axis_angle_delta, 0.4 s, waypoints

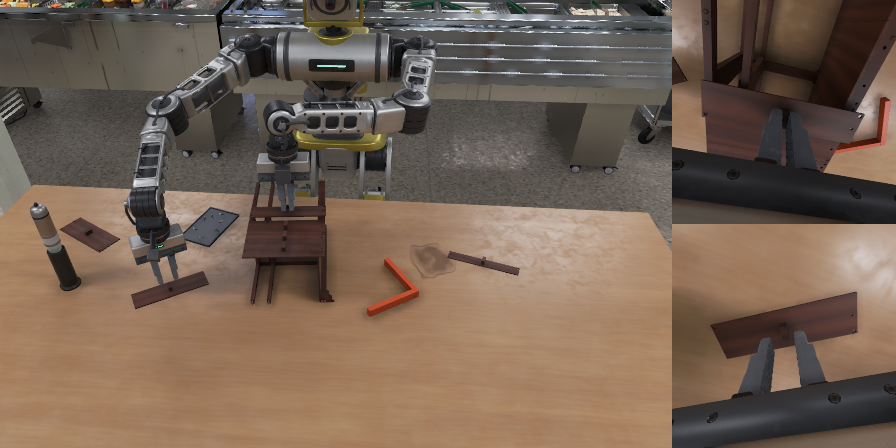R 570 -344 44, -1 0 -100, 54 -84 0, 24. L 464 -69 185, 6 2 -100, -10 99 1, 7. Base. Camera 1437 143 888, -79 -8 -61, -9 100 -1

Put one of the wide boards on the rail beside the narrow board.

right position: 0.0 0.0 0.0; rotation: -0.15 0.00 0.99 0.4
left position: 0.0 0.0 -0.4; rotation: 0.69 -0.28 0.66 1.5; gripper: 0.0
base: 0.0 0.0 0.0
